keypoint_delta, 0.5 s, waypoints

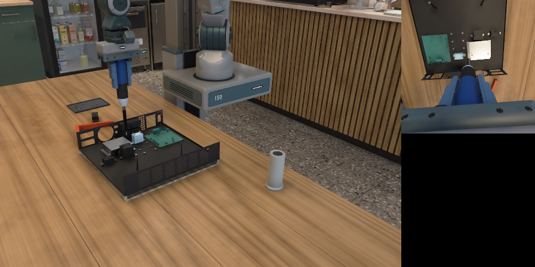R -230 324 1016, 0 100 -1, -78 -1 -62, 32. Base. Camera 1304, 0 43 90, 100 0 0

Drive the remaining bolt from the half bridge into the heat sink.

R497515500476500479526501520 B500500500
